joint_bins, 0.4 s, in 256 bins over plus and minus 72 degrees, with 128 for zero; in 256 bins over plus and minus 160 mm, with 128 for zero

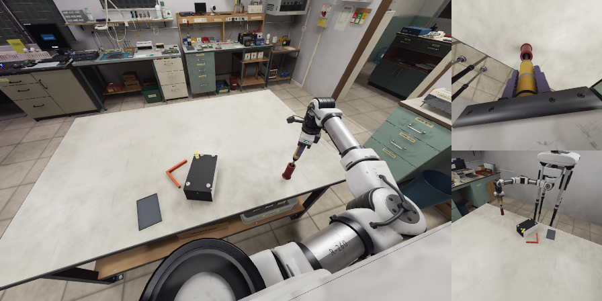R joints 91 89 -84 77 -93 95 -59, 606 -484 202, 0 -1 -100, 71 -71 0, 30. Torso joints 680. Base. Head -17 47. Camera 247 -24 712, 66 -20 -73, -29 -96 0

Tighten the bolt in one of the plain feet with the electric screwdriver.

125 138 135 127 136 137 128 2 120 128 128 128 128 128
